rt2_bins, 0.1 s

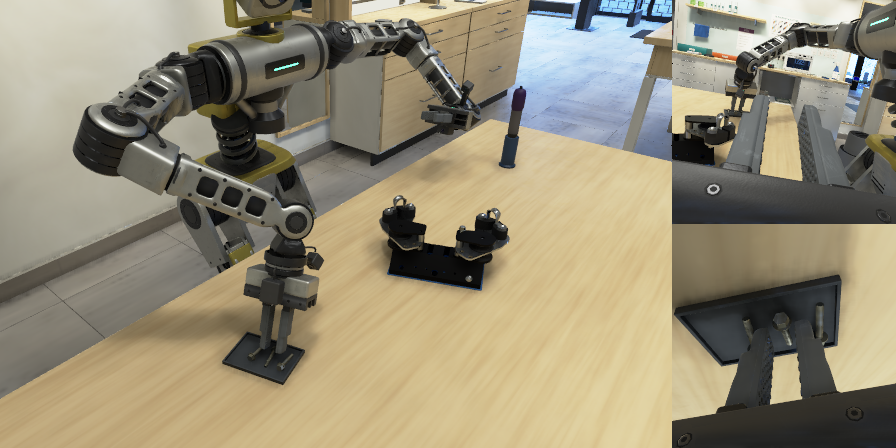R 429 -373 29, 13 -40 -91, 95 31 0, 18. L 299 312 205, 0 -96 26, -100 -1 -4, 24. Base. Camera 919 -796 638, -55 66 -51, 77 64 0

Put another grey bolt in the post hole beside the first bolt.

0 128 128 126 128 128 128 212 128 128 128 128 128 128 200 128 128 128
